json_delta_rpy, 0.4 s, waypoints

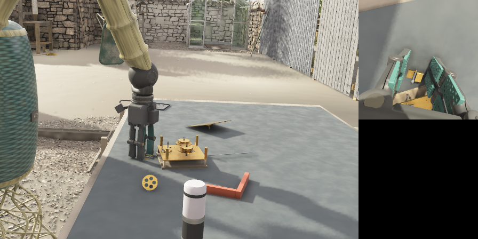R 538 -51 22, 0 0 -100, 46 89 0, 40. Camera 634 -1193 428, 1 97 -26, 100 0 5

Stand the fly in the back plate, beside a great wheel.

{"arm": {"position": {"x": 0.2, "y": 0.3, "z": -3.2}}}
